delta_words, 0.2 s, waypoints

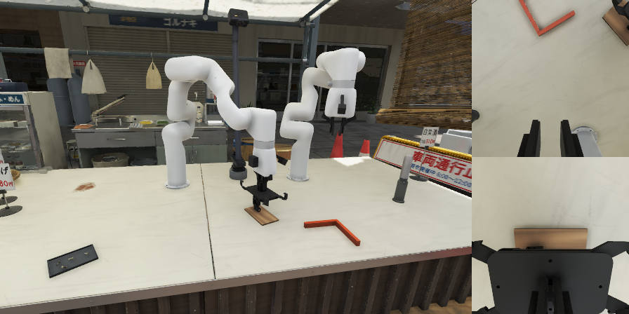R 107 360 826, 0 100 0, 47 0 -88, 5. L 389 151 892, 0 100 0, -94 0 33, 20. Camera 491, 0 29 96, 100 -2 0

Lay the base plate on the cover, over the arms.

R near 1 close 4 L right 0
